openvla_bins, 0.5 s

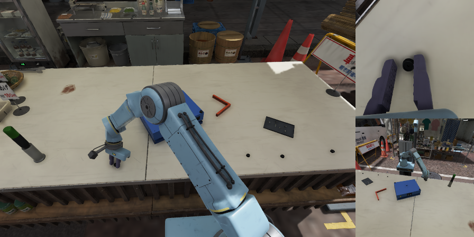R -291 197 764, -18 90 39, -90 -32 31, 24. Base. Camera 704, 0 -70 -72

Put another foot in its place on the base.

127 130 129 128 128 128 86 128 128 128
